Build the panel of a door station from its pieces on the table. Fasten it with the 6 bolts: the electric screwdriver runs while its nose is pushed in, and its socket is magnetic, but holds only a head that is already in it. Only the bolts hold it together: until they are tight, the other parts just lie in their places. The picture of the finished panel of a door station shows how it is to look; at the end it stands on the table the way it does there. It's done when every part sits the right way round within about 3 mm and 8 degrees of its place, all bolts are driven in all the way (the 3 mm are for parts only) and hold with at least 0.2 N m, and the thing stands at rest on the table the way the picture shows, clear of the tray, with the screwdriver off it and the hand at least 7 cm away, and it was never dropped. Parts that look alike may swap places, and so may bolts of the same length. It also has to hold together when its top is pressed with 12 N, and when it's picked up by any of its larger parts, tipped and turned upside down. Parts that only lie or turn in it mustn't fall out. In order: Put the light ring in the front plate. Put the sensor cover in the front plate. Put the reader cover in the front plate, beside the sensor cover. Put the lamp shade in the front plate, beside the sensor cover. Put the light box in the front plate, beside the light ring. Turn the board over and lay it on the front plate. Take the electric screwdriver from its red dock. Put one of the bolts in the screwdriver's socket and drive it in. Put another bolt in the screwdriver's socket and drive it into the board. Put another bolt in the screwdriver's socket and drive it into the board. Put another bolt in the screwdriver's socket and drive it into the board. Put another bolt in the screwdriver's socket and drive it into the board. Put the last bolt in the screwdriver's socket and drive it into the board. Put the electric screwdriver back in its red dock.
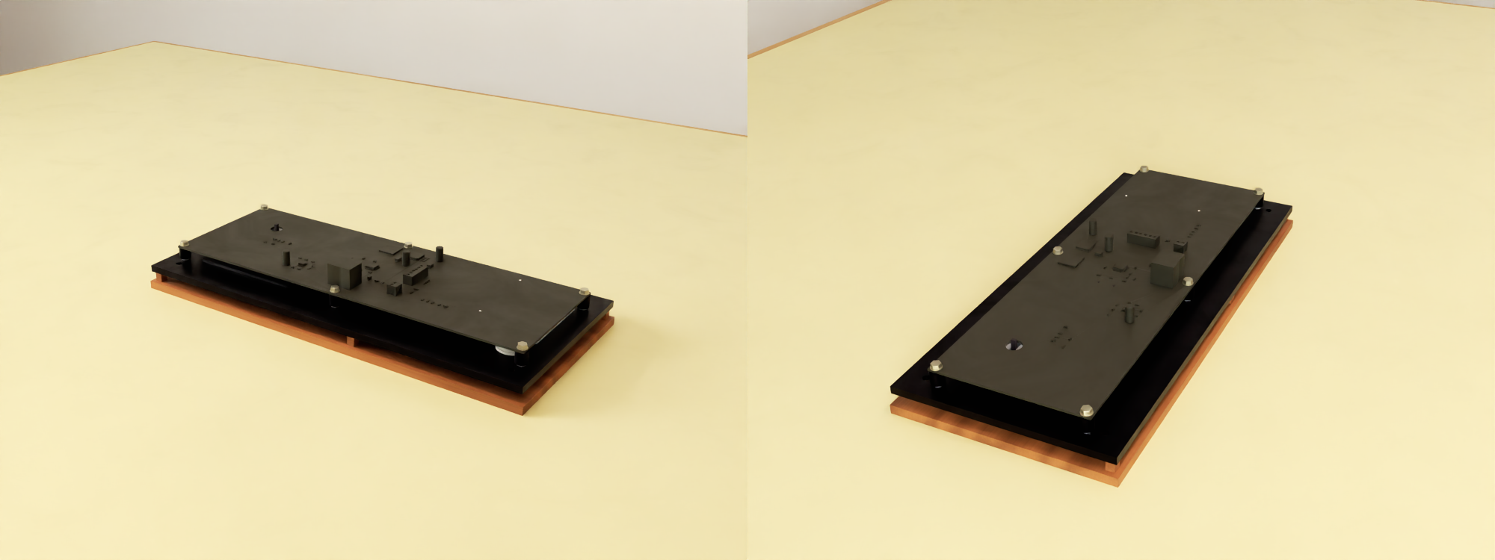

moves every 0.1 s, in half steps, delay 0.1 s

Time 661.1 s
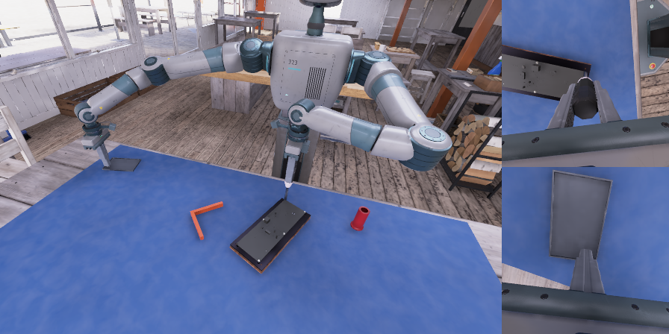C538 R337679478500600501496501400000e401579523 L545645423500600500535500594032e619581383

L502508501
R507500502500512500500
R514500504500528500500
R519500507500546500500
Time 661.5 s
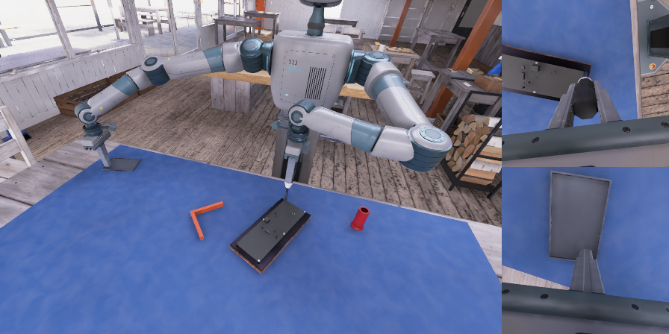C538 R337679478500600500489500401000e401579524 L545645423500600500535500594032e619581383

R519502509500560500500
R522500510500566500500 L502506501
R524500509500568500500
R522500510500564500500
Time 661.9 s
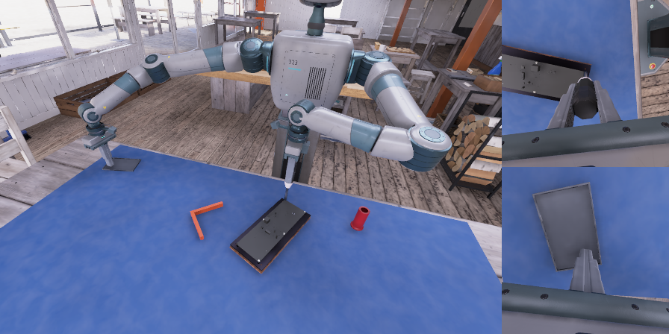C538 R340679480500600500454500411000e401577528 L545645423500600500535500594032e619581383

R521500508500560500500
R515494508500542500500 L502506501
R508486506
R499484504500492500500
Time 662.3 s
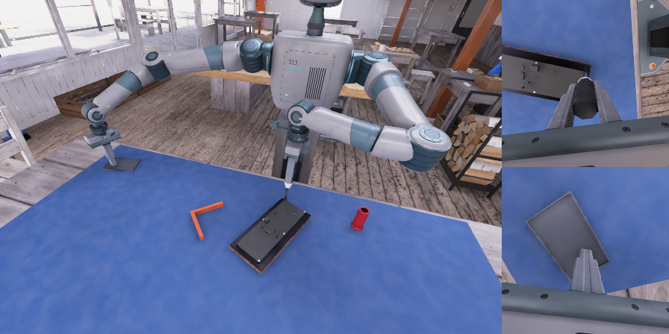C538 R343679481500600501432500427000e401575531 L545645423500600500535500594032e619581383

R492486502498466501500 L502506501
R489490504500450500500
R487494504500444500500
R489496504500450500500 L502506501
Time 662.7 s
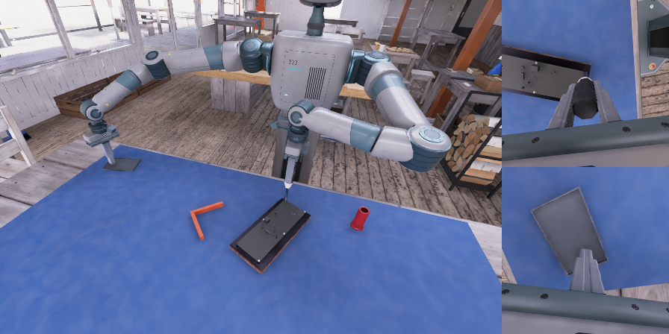C538 R341678481500600500451500413000e401575531 L545646423500600500535500594032e619581383

R491498505500464500514
R497498503500478500500
R499496502
hold
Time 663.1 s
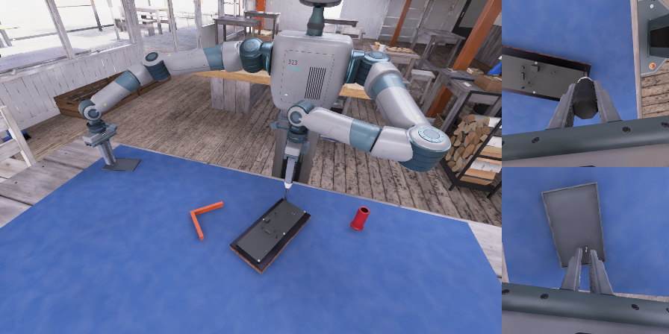C538 R339678482500600500467500406014e401576530 L545646423500600500535500594032e620581383

hold
L502506501
hold
hold
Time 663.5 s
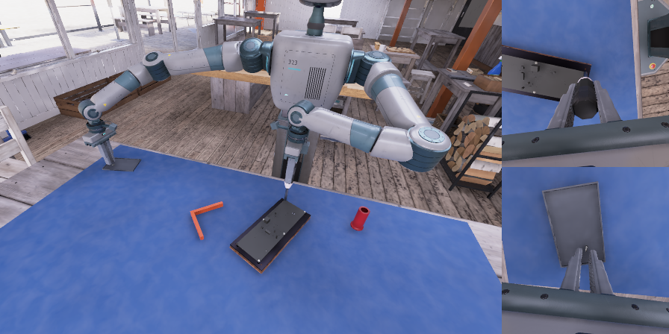C538 R339678482500600500467500406014e401576530 L545646423500600500535500594032e619581383

hold
hold
hold
L502506501
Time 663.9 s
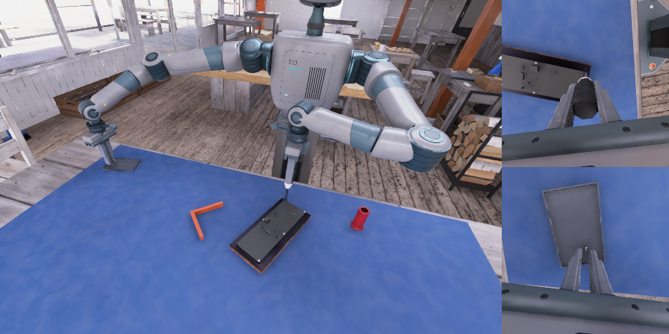C538 R339678482500600500467500406014e401576530 L545646423500600500535500594032e620581383

hold
L502502501
L502498501500498500500
L502494501500494500500
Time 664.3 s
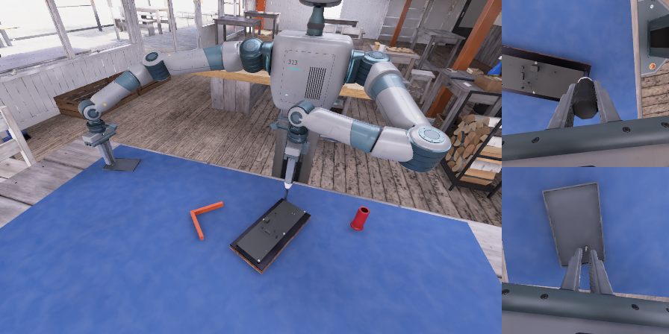C538 R339678482500600500467500406014e401576530 L545646423500600500535500594032e619581383

L502494501500490500500
L502490501
L502486501
L502484501
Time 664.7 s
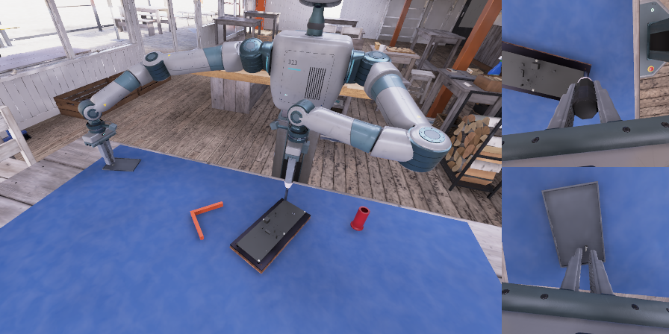C538 R339678482500600500467500406014e401576530 L545645423500600500531500595032e619581383

hold
hold
hold
L502496501
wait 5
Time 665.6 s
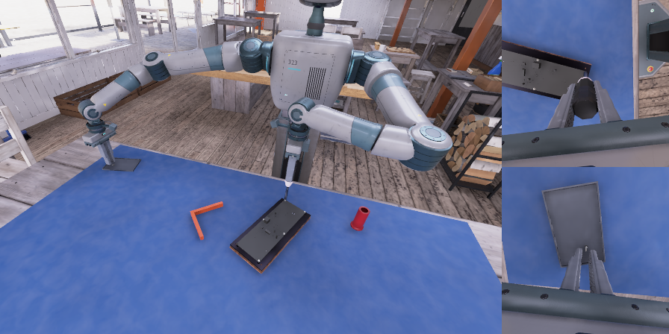C538 R339678482500600500467500406014e401576530 L545643423500600500531500595032e619580383

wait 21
R502500501500498500500 L502488501
R501504502500494500500 L501468502500504500500
R501510502500492500500 L487448500500506500500
R500512500 L460436493500508500500
R500512500500496500500 L433440487500506500500
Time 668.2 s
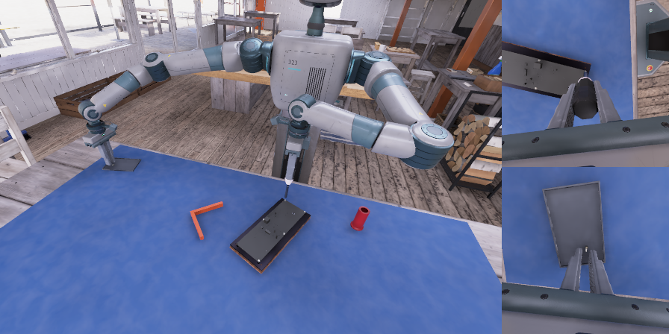C538 R339679482500600500470500405014e401577529 L543638423500600500533500594032e616576382

R502512499 L409452482
R502508499 L395464480
L387470478
R503498503500500500497 L384474477
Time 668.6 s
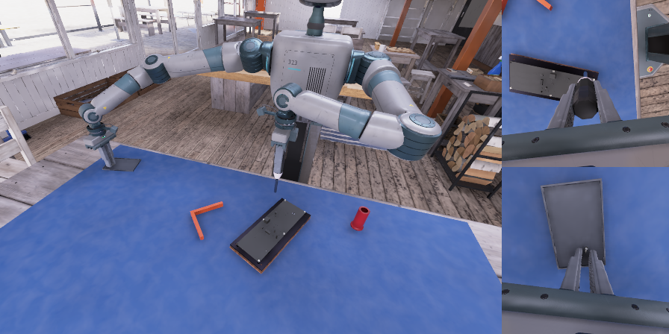C538 R339681481501600500471501404014e401578528 L528631420501600501535499594032e601570383

L384476477
R503498503500500500497 L384476477
L386474476
R503498503500500500497 L391476479
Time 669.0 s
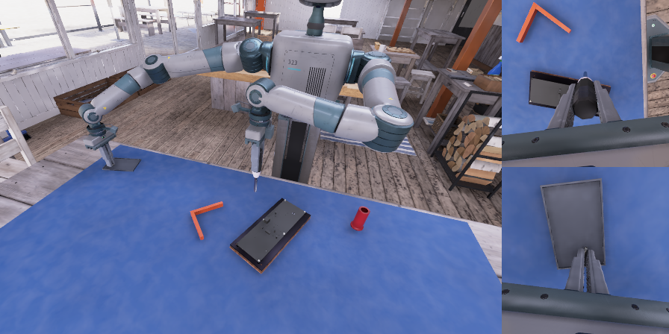C538 R339681481501600500471500404006e401578528 L507627415501600501535499594032e584567387

L402478482
L418482483
L435484486
L453488489
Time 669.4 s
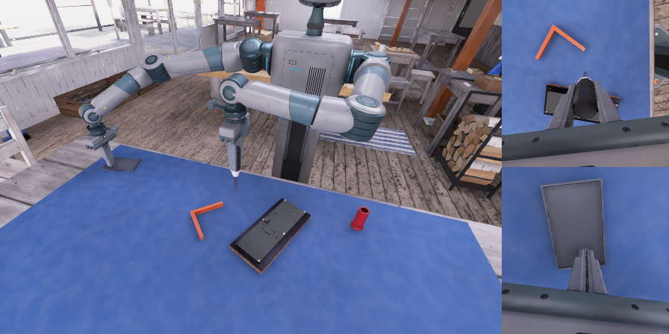C538 R339681482501600500471500404002e401578528 L490624412501600501535499594032e572564393

R502498501500500500509 L471490494
R502494501 L485492498
R502484501
R502476501501500502509 L500496500
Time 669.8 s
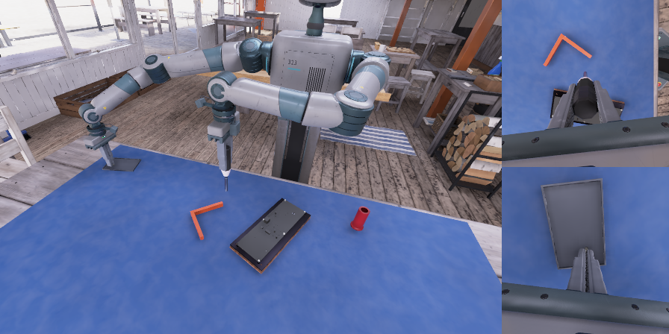C538 R339681482501600500471501404002e401578528 L485623411500600500535500594032e568563395

R504472501
R504478501
hold
hold
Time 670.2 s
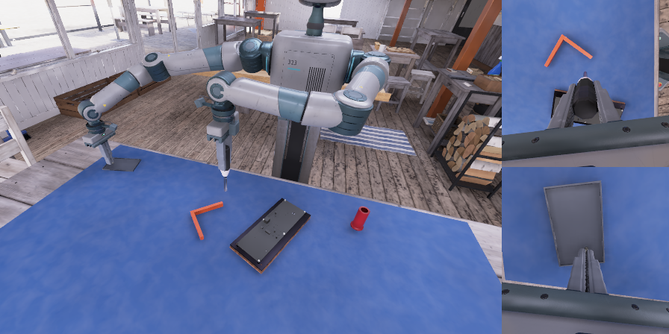C538 R339678482500600501471501404002e401576530 L485623411500600500535500594032e568563395

hold
hold
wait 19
R506492500498500499500
R515474495497500497500
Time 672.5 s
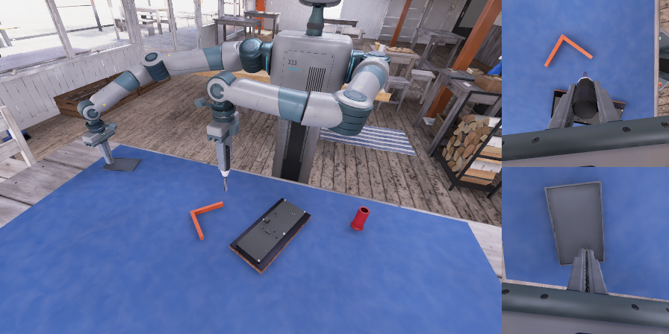C538 R339677482500600500471500404002e401576530 L485623411500600500535500594032e568563395

R530458489496502493500
R565458472490502482500
R597468456485504473500
R618478443483504465500
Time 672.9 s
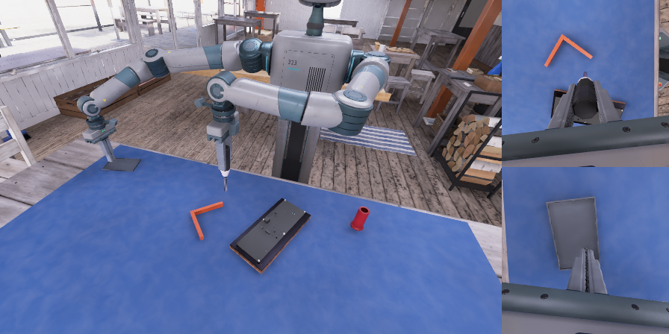C538 R348672477508600496470498405002e401572534 L485623411500600500535500594032e568563395

R627484438482504462500
R630488439481504460500e500502494
R632488439481506458500
R634486440481506458500
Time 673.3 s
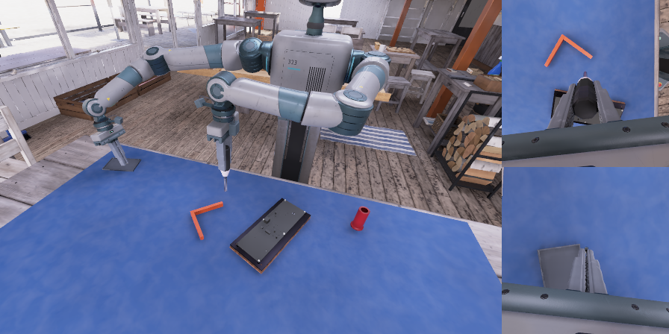C538 R369670467530594485467496406002e401571536 L485623411500600500535500594032e568562395

R634486440481506458500
R634484438481504460500
R632486439481504460500
R632486439481504460500
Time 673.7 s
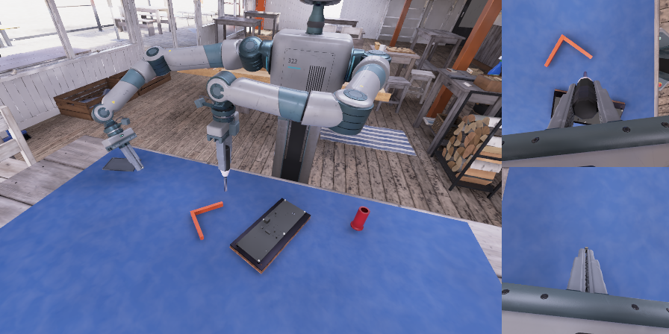C538 R391668456550583474463494407002e401572536 L485623411500600500535500594032e568563395

R630486439481504460500
R630484439483504459500e501530477
R630482439483504459500
R628482440483504459500
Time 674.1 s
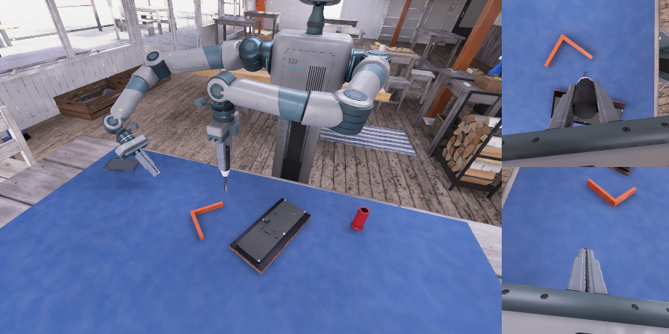C538 R413666445567566466459494409002e402576534 L485623411500600500535500594032e568563395

R626482440483504459500
R627482442483502459500
R625482443483502459500
R625482443483502459500e513562460
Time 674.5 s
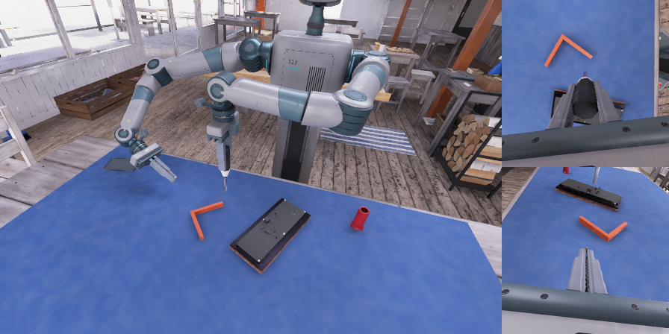C538 R435663435580544459457496410002e403584529 L485623411500600500535500594032e568563395

R625482443483502459500
R622480442483502459500
R621480444486502460500
R616482448487502464500
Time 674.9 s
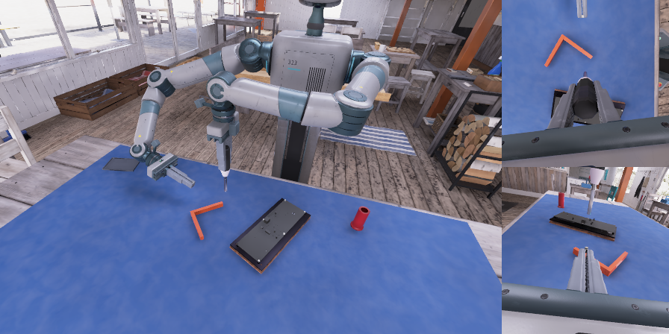C538 R456660425587519456455498411002e406596523 L485623411500600500535500594032e568563395

R608484450488502468500
R595486456490502476500e529558460
R583490462493500483500
R574492467495500491500
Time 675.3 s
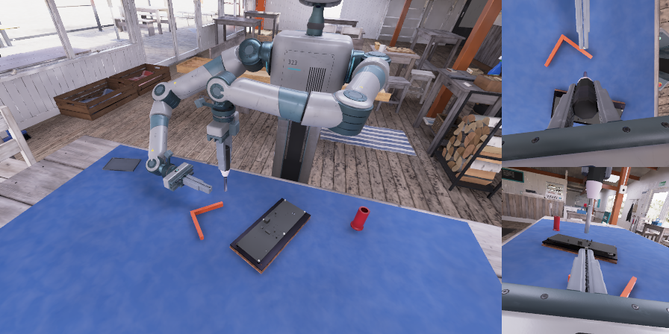C538 R473658416589502454454500411002e411606516 L485623411500600500535500594032e568563395

R566496471498500494500
R552496478
R537498484
R520498492
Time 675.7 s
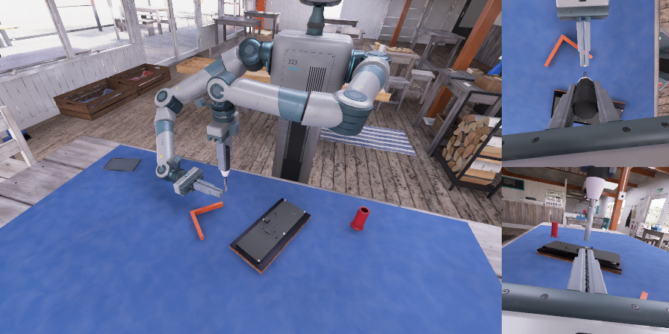C538 R482658412589500454454501411002e413610513 L485623411500600500535500594032e568563395

hold
hold
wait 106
R510496499
R516494497
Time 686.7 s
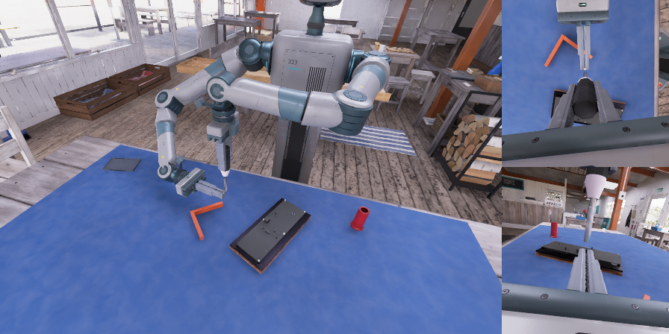C538 R483658411589500454454501411002e414611513 L485623411500600500535500594032e568563395

R520494496
R517494495
R513492496
R510486499
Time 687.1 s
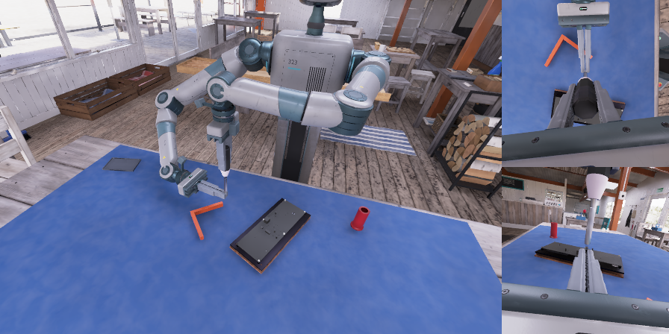C538 R486658410589500454454501411002e414611512 L485623411500600500535500594032e568563395

R506484500
R504484501
R502486501498500501500
hold
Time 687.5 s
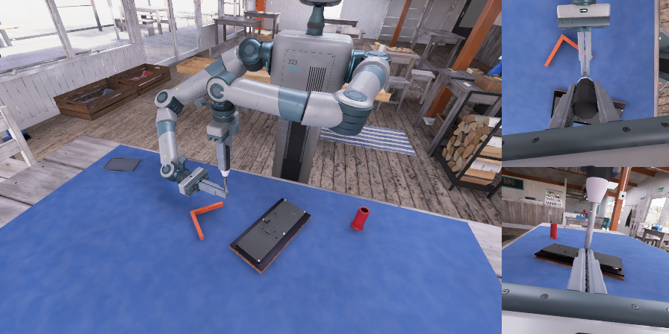C538 R486656410589500454454501411003e413610512 L485623411500600500535500594032e568563395

R502492499498500501509
R502496499
R501500502
R499504504499500498500
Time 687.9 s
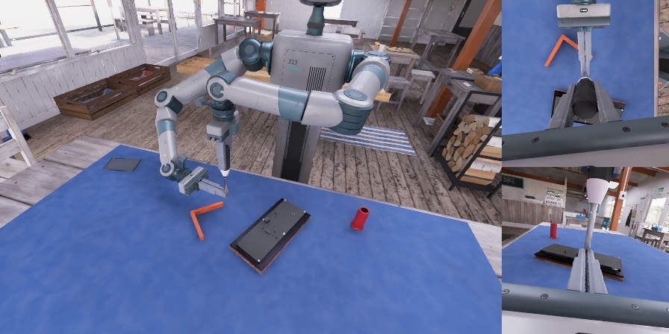C538 R486655410589501454454500411003e413610512 L485622411500600500535500594032e568563395

R497504505
R497502505
R499496502
R501490502
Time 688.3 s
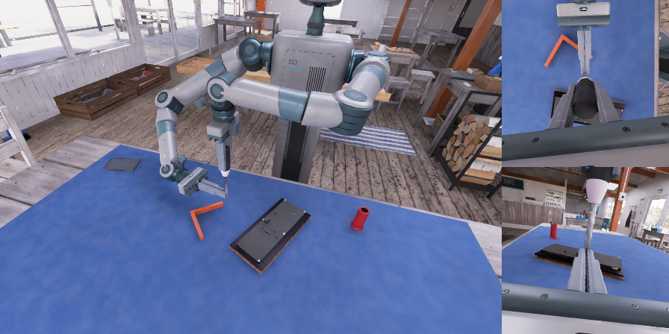C538 R485656410589499454454500411003e414611513 L485623411500600500535500594032e568563395

R501488502
R502488501
R502488501e496494495
R502488501
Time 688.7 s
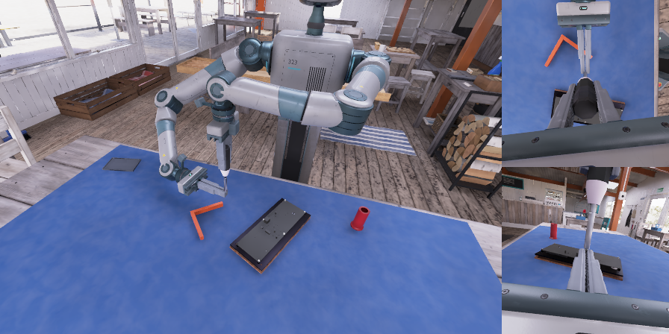C538 R485655411589500454454500411003e413610513 L485622411500600500535500594032e568563395

R502488501
hold
R502490501
hold
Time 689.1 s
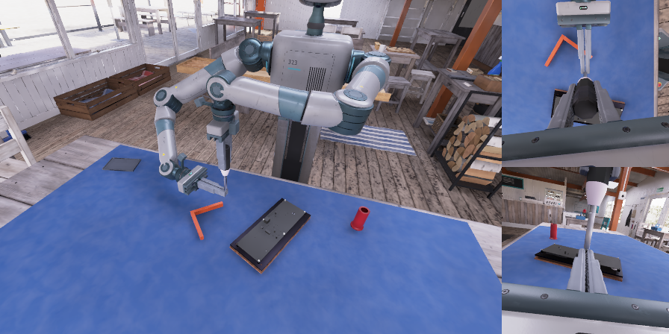C538 R485654411589500454454500411003e412609513 L485622411500600500535500594032e568563395

R502492501
R502492501
hold
R502492501
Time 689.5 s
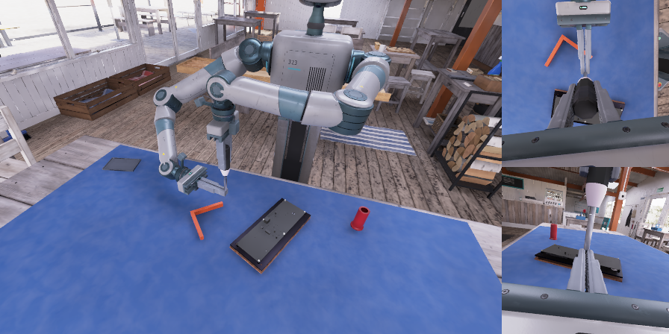C538 R485654410589500454454500411003e412608513 L485622411500600500535500594032e568562395

hold
R502498501500500500500 L502496501
hold
hold
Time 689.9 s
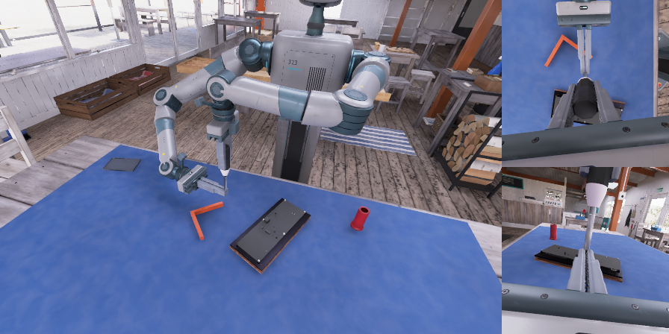C538 R485654410589500454454500411003e412608513 L485622411500600500535500594032e568562395

hold
hold
R502496501
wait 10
R502496501500500500515
R502496501500500500511
hold
